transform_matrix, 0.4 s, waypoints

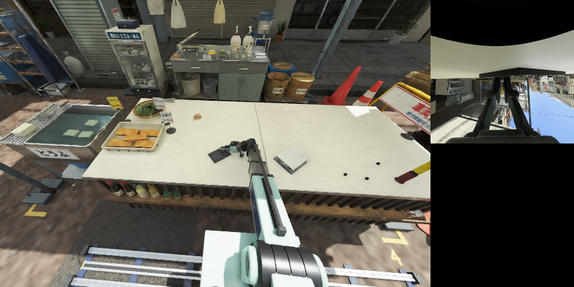R 728 161 24, 24 83 -50, -96 27 0, 6. Base. Head 3 48. Camera 34 175 858, 66 4 -75, 6 -100 0
matrix: -0.136 -0.962 0.237 0.728 -0.483 0.273 0.832 0.161 -0.865 -0.001 -0.502 0.024; gripper: 0.006
base: 0.000 0.000 0.000
head: 0.058 0.842

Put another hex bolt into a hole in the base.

matrix: -0.136 -0.981 0.139 0.726 -0.814 0.190 0.549 0.007 -0.565 -0.039 -0.824 0.079
